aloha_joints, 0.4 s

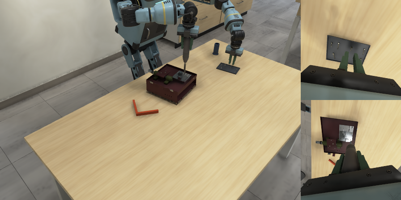R joints 123 40 -94 90 100 -95 110, 532 -232 1090, 1 0 -100, 87 49 0, 36. L joints 106 28 -121 65 -78 60 137, 587 253 810, 0 -1 -100, 98 22 -1, 16. Torso joints 462. Base. Camera 1332 -1324 1768, -55 55 -62, 71 70 0
[1.854, 0.480, -2.105, 1.129, -1.357, 1.045, 2.390, 0.14, 2.154, 0.702, -1.635, 1.564, 1.750, -1.664, 1.927, 0.33, 0.462, 0.000, 0.000, 0.000]

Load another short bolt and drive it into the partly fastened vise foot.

[1.784, 0.446, -2.097, 1.053, -1.363, 1.014, 2.291, 0.09, 2.119, 0.709, -1.643, 1.583, 1.723, -1.632, 1.936, 0.00, 0.462, 0.000, 0.000, 0.000]
